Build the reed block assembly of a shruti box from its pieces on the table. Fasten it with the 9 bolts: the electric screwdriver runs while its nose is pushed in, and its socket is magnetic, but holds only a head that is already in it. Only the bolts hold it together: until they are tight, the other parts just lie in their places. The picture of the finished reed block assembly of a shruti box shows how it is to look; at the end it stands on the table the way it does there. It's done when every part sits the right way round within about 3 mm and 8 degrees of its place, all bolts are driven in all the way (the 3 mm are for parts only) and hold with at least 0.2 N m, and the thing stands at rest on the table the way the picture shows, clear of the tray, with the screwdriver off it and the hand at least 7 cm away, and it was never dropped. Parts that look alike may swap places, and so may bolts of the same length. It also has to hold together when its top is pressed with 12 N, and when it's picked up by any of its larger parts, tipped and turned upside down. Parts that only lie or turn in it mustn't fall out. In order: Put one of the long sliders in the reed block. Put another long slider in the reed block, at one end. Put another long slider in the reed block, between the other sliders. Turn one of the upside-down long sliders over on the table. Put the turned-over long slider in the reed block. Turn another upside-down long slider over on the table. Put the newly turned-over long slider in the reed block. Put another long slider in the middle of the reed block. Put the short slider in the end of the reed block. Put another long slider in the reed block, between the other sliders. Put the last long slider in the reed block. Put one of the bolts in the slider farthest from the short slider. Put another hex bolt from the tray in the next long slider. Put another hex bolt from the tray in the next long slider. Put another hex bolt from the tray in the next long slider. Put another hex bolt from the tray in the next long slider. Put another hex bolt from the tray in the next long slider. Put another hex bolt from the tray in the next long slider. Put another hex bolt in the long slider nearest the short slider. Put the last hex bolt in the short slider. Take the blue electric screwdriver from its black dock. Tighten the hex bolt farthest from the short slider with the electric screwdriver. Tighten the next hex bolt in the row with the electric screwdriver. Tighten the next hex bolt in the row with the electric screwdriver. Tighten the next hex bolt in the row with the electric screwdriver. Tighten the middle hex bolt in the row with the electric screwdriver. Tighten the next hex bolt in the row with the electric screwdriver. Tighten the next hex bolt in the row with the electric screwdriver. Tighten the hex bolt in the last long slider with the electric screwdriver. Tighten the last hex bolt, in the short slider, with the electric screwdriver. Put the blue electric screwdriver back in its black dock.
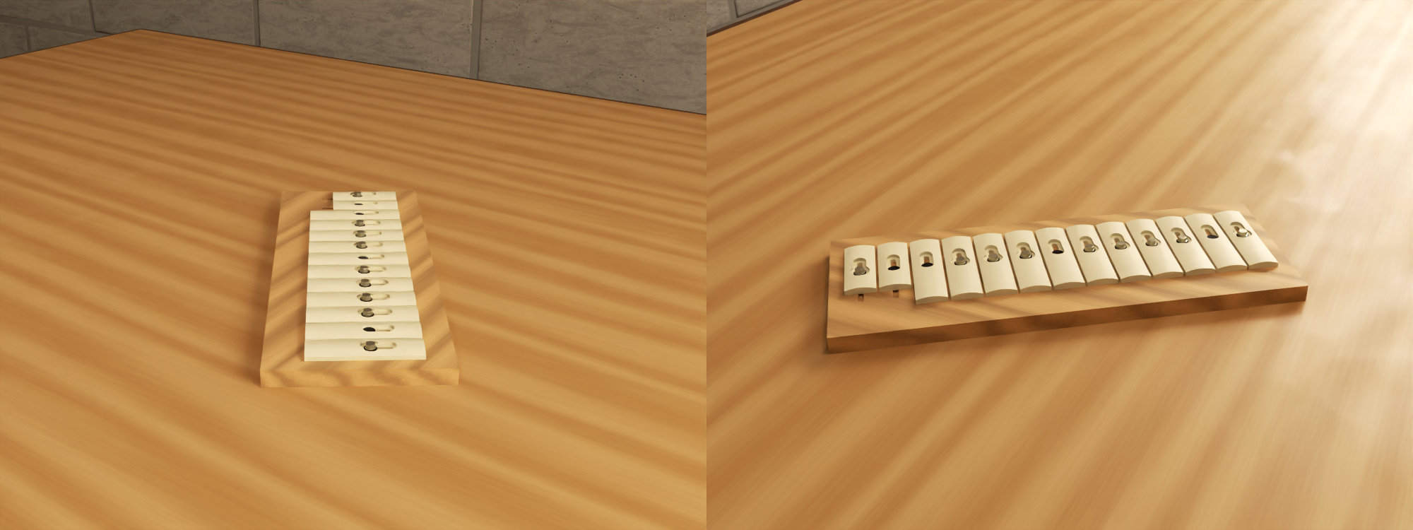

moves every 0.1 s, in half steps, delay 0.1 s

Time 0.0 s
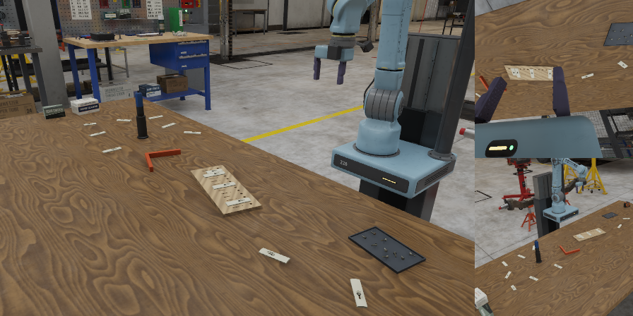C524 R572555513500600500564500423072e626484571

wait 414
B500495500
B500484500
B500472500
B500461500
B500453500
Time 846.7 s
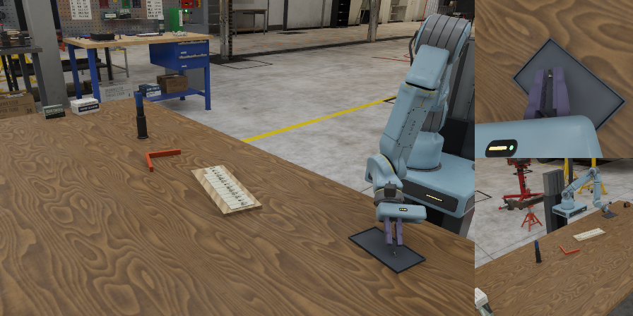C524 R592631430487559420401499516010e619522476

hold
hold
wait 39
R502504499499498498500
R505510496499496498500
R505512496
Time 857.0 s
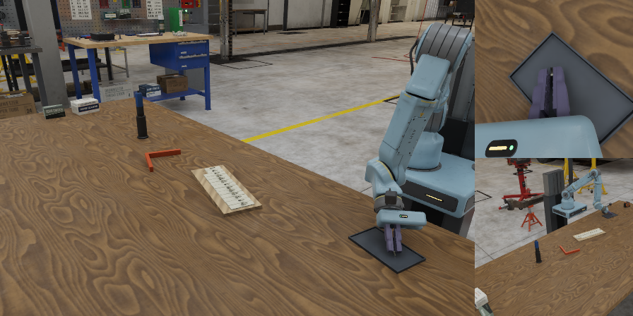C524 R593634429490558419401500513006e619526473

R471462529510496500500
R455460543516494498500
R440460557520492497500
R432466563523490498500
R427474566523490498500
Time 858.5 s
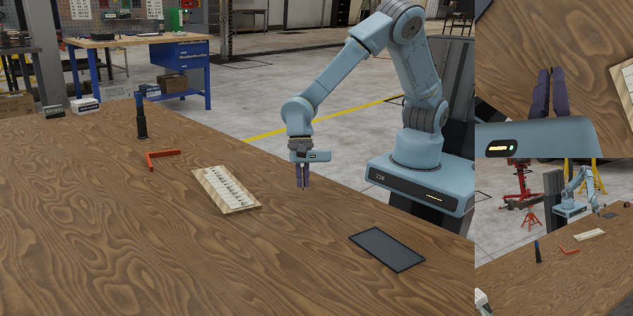C524 R544616475504593464401501489006e601513500

R427500569525490504500e466534490
R427500569525488504500
R428504568525490504500
R428504571525490507500
R428506568525490507500
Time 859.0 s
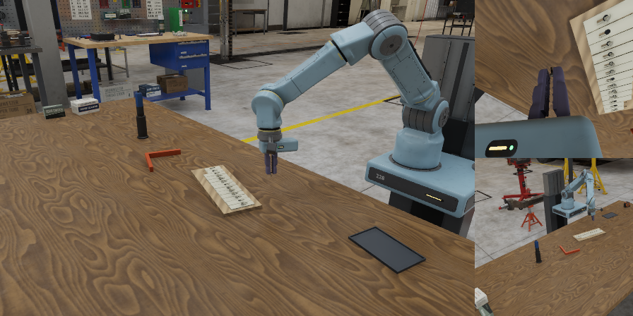C524 R524616494503599488402501479006e591522499

R429506569525490507500
R425510570525490507500
R425510570523490508500
R428512571524490509500
R430516567524490509500
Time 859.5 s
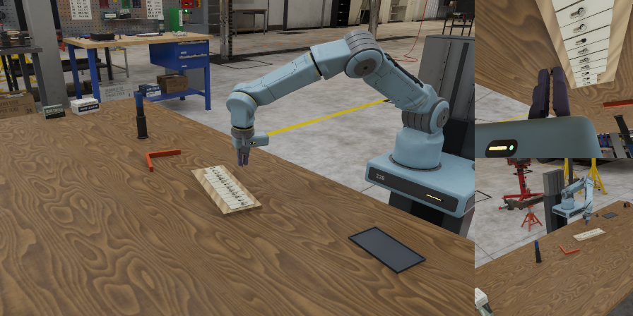C524 R503618514497599511405501470006e579535501

R429520565524490509500
R430524567522490509500
R438528561520490510500
R447532549516492508500
R462534536512494506500
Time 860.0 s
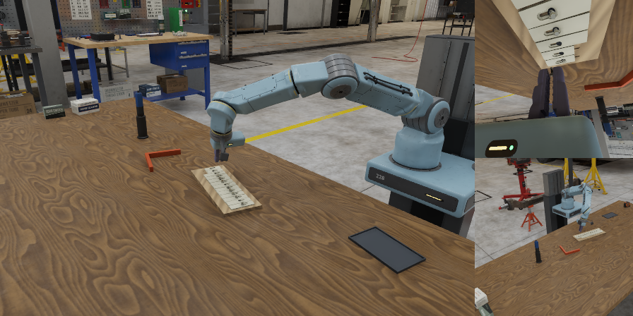C524 R485624532488594531408501461006e568551506

R479530523508496504500
R492522509
R496510501
hold
hold
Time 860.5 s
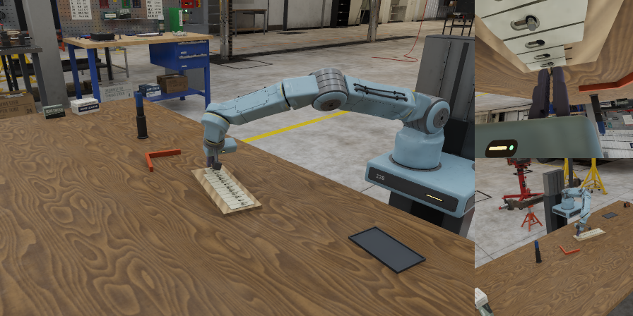C524 R479630537484592536409501458006e564559509

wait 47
R500502500501500502500
R500504500
R502504499501500502500
R502504499502498503500
R502504499
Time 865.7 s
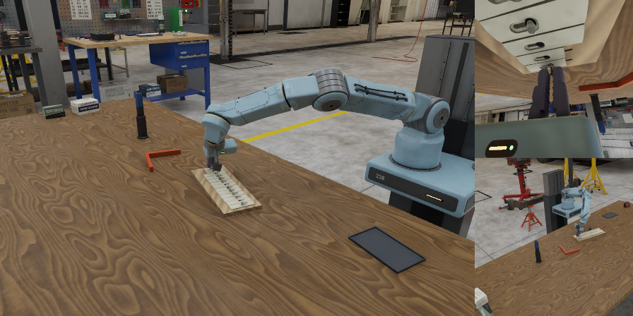C524 R479631537483591537409500458006e564559508

hold
hold
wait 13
R500500500500500503500
R500500500498500504500
hold
